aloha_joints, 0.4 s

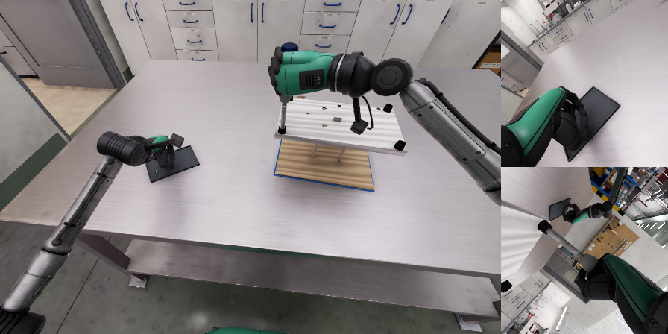R joints 60 35 -45 102 83 -36 -115, 623 8 284, 91 41 -9, -42 89 -17, 0, tips 35 64 103, 20 39 67, 6 37 67, -9 33 62, -22 32 59. L joints 18 32 -7 108 18 -69 34, 560 299 19, 12 -9 -99, -96 -27 -9, 0, tips 18 -41 105, 19 -54 107, 7 -45 63, -10 -43 56, -22 -42 51. Torso joints 206. Base. Head 7 39. Camera 157 10 491, 65 9 -75, 11 -99 -2
[0.311, 0.563, -0.124, 1.877, 0.316, -1.212, 0.588, 0.00, 0.018, -0.041, 0.105, 0.019, -0.054, 0.107, 0.007, -0.045, 0.063, -0.010, -0.043, 0.056, -0.022, -0.042, 0.051, 1.055, 0.614, -0.778, 1.784, 1.452, -0.630, -2.011, 0.00, 0.035, 0.064, 0.103, 0.020, 0.039, 0.067, 0.006, 0.037, 0.067, -0.009, 0.033, 0.062, -0.022, 0.032, 0.059, 0.206, 0.000, 0.000, 0.000, 0.114, 0.681]

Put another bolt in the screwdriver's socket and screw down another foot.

[0.318, 0.433, -0.149, 1.890, 0.001, -1.314, 0.867, 0.00, 0.018, -0.045, 0.103, 0.020, -0.050, 0.105, 0.007, -0.044, 0.064, -0.010, -0.043, 0.055, -0.021, -0.042, 0.051, 1.040, 0.612, -0.780, 1.783, 1.451, -0.614, -2.025, 0.00, 0.034, 0.065, 0.103, 0.020, 0.046, 0.057, 0.006, 0.044, 0.060, -0.011, 0.043, 0.058, -0.022, 0.042, 0.047, 0.206, 0.000, 0.000, 0.000, 0.113, 0.681]
